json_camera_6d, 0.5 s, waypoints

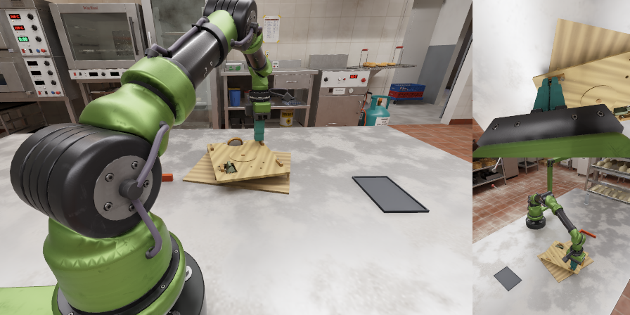R 77 -71 749, 2 90 43, 12 42 -90, 6. Camera 314, -1 -90 -43
{"arm": {"position": [0.077, -0.071, 0.749], "rotation": [0.992, -0.071, 0.100, 0.121, 0.422, -0.898], "gripper": 0.006}}

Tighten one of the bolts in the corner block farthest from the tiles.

{"arm": {"position": [0.079, -0.072, 0.752], "rotation": [0.785, 0.255, -0.565, -0.620, 0.348, -0.704], "gripper": 0.006}}
